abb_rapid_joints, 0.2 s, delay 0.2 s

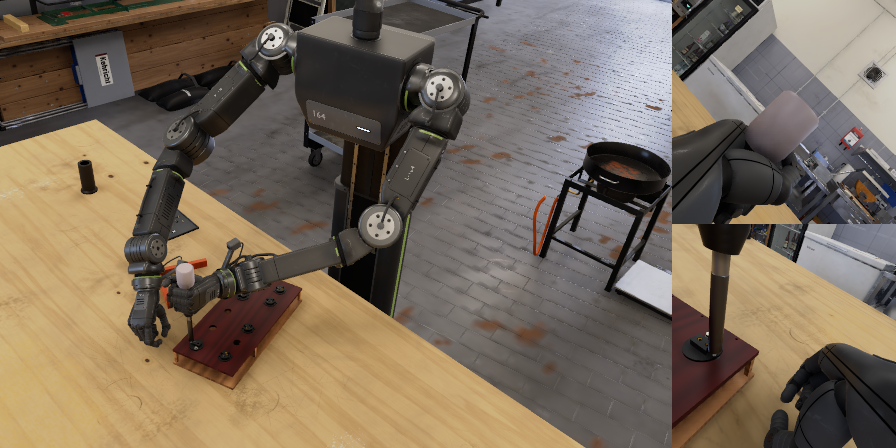R joints 45 27 -69 51 87 -26 -5, 599 -147 781, -10 36 -93, 97 26 0, 2, tips 14 29 90, 15 51 92, 5 36 62, -9 34 55, -18 33 50. L joints 37 0 -70 53 -92 -39 -140, 613 -123 958, 50 -86 8, -86 -50 -10, 0, tips 29 -53 86, 17 -30 59, 5 -29 59, -7 -25 55, -18 -24 54. Torso joints 817. Base. Camera 1280 594 1787, -73 -37 -57, -50 86 8
T_ROB_R: MoveAbsJ [44.8,27.3,-69.1,51.4,87.0,-25.7,-4.6], vmax, fine, tool0;
T_ROB_R: g_MoveTo 2.4;
T_ROB_R: Set_thumb [14.3,28.5,90.3];
T_ROB_R: Set_index [15.0,50.7,91.6];
T_ROB_R: Set_middle [5.3,36.3,61.9];
T_ROB_R: Set_ring [-8.8,33.7,55.5];
T_ROB_R: Set_little [-18.0,33.1,50.1];
T_ROB_L: MoveAbsJ [37.2,0.2,-70.2,53.2,-92.0,-38.6,-140.2], vmax, fine, tool0;
T_ROB_L: g_MoveTo 0.0;
T_ROB_L: Set_thumb [29.5,-53.3,86.3];
T_ROB_L: Set_index [16.8,-30.1,59.1];
T_ROB_L: Set_middle [5.1,-28.9,59.0];
T_ROB_L: Set_ring [-7.1,-25.5,55.5];
T_ROB_L: Set_little [-17.8,-24.4,53.9];
Set_torso [817.5];
Set_base [0.0,0.0,0.0];

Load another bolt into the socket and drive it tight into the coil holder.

T_ROB_R: MoveAbsJ [44.7,27.4,-69.2,51.7,86.6,-25.5,-4.1], vmax, fine, tool0;
T_ROB_R: g_MoveTo 2.5;
T_ROB_R: Set_thumb [14.2,28.4,90.1];
T_ROB_R: Set_index [15.0,50.7,91.8];
T_ROB_R: Set_middle [5.2,36.5,62.1];
T_ROB_R: Set_ring [-8.8,33.6,55.5];
T_ROB_R: Set_little [-17.4,33.2,49.4];
T_ROB_L: MoveAbsJ [37.1,0.2,-70.0,53.5,-91.7,-38.4,-140.7], vmax, fine, tool0;
T_ROB_L: Set_thumb [28.3,-55.5,85.2];
T_ROB_L: Set_index [18.3,-39.1,47.1];
T_ROB_L: Set_middle [5.4,-36.9,49.0];
T_ROB_L: Set_ring [-7.8,-35.4,43.5];
T_ROB_L: Set_little [-18.5,-32.6,38.0];
Set_base [0.0,0.1,0.0];
